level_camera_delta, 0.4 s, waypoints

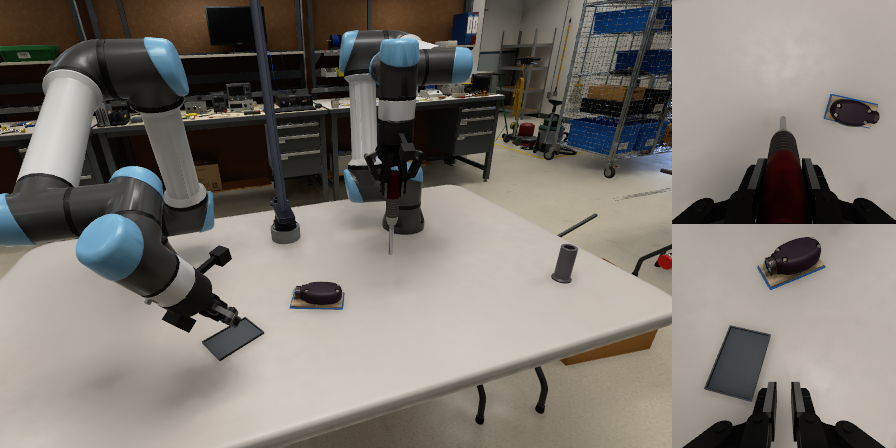R -221 443 548, 28 83 48, 86 0 -51, 12. L 119 279 784, -1 100 0, -99 -1 -14, 30. Camera 581, -2 43 91, 100 4 0

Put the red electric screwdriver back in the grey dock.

R500500500500500500500 L663496518500463499490
